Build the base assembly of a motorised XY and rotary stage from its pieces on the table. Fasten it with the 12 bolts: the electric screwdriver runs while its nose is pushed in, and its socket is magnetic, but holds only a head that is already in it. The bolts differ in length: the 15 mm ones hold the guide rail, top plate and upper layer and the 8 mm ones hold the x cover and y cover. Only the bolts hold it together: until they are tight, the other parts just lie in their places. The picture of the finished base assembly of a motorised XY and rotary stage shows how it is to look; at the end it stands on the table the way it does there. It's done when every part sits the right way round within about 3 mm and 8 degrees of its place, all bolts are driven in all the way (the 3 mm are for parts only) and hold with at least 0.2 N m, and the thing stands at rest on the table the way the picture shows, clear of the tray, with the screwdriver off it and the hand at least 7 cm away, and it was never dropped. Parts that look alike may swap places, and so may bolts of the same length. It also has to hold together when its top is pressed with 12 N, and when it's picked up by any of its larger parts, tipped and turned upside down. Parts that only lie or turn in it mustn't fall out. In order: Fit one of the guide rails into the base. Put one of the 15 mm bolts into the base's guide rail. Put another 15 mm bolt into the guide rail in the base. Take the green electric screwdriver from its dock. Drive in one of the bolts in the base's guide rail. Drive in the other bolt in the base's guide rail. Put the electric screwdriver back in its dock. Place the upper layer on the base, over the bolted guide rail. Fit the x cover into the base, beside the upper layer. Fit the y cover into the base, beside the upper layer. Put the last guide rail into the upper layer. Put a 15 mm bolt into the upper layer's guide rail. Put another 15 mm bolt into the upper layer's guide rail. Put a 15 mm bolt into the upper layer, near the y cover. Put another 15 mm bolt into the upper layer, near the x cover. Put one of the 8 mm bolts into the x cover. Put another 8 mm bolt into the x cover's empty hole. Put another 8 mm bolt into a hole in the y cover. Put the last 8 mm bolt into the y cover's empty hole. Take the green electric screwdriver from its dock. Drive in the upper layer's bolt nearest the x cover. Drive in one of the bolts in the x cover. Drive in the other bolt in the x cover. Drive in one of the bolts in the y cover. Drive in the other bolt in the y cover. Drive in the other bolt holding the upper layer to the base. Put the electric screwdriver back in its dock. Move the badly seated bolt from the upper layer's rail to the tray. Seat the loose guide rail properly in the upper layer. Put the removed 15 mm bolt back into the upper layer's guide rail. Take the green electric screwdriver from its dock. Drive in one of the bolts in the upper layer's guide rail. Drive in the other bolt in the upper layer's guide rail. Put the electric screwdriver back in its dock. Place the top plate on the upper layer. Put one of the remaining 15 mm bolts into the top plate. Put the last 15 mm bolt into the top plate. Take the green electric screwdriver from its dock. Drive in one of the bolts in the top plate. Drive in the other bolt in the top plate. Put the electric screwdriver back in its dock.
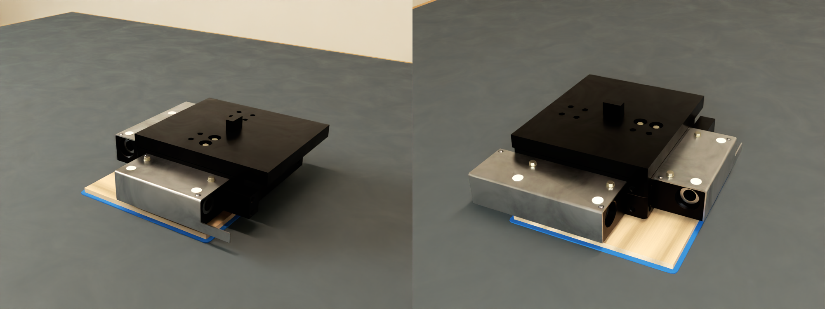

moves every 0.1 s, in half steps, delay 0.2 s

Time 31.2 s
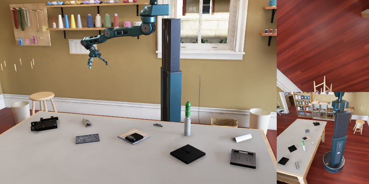C518 R395624837500600500403500477148t500392635i595555638m405555638e436547808

B551499498
R502498501 B542499500
R503496497 B530499500
R504496495499498502500 B516499500
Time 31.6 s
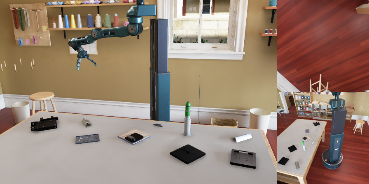C518 R371625831501600501403501477148t500392635i595555638m405555638e412547803

R506496495 B507499504
R503496489499498502500 B507500515
R492496470500494500500 B515500530
R475502448501488498500 B524500544
